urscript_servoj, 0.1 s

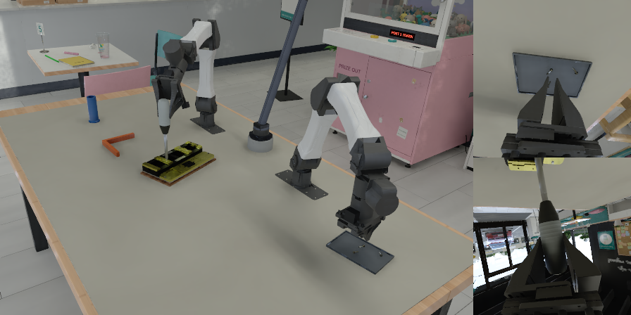R joints 40 -5 108 19 90 0, 394 -20 210, 65 55 -52, -65 76 0, 37. L joints -68 24 93 63 90 -64, 153 644 45, 0 1 -100, -8 100 1, 13. Camera 965 1171 723, -52 -72 -45, -82 58 3
servoj([0.6960, -0.0883, 1.8770, 0.3233, 1.5646, -0.0060]) # right
rq_move(129) # right
servoj([-1.1915, 0.4131, 1.6271, 1.0954, 1.5772, -1.1145]) # left
rq_move(210) # left

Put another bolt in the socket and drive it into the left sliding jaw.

rq_move(163) # right
servoj([-1.1791, 0.3705, 1.6893, 1.0728, 1.5771, -1.3657]) # left
